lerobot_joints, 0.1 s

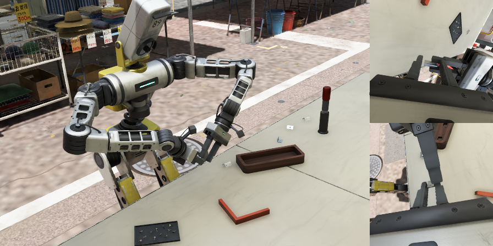R joints 86 44 -101 109 -70 39 -38, 409 -19 120, 0 71 -71, 100 -1 -1, 17. L joints 87 42 -100 106 -69 40 52, 424 9 130, 1 -71 -71, 0 -71 71, 39. Torso joints 356. Base. Camera 1399 -932 930, -68 59 -43, 68 73 -6
{"right_j1.pos": 85.6, "right_j2.pos": 44.0, "right_j3.pos": -100.6, "right_j4.pos": 108.8, "right_j5.pos": -70.3, "right_j6.pos": 38.8, "right_j7.pos": -38.4, "right_grip.pos": 16, "left_j1.pos": 87.0, "left_j2.pos": 41.6, "left_j3.pos": -100.2, "left_j4.pos": 106.3, "left_j5.pos": -69.4, "left_j6.pos": 39.7, "left_j7.pos": 51.5, "left_grip.pos": 36, "t1.pos": 356.5, "forward.pos": 0.0, "left.pos": 0.0, "turn_left.pos": 0.0}

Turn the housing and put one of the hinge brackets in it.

{"right_j1.pos": 85.6, "right_j2.pos": 44.1, "right_j3.pos": -100.6, "right_j4.pos": 108.8, "right_j5.pos": -70.3, "right_j6.pos": 38.8, "right_j7.pos": -38.4, "right_grip.pos": 12, "left_j1.pos": 86.8, "left_j2.pos": 41.5, "left_j3.pos": -100.0, "left_j4.pos": 105.9, "left_j5.pos": -68.9, "left_j6.pos": 40.2, "left_j7.pos": 50.6, "left_grip.pos": 33, "t1.pos": 356.5, "forward.pos": 0.0, "left.pos": 0.0, "turn_left.pos": 0.0}
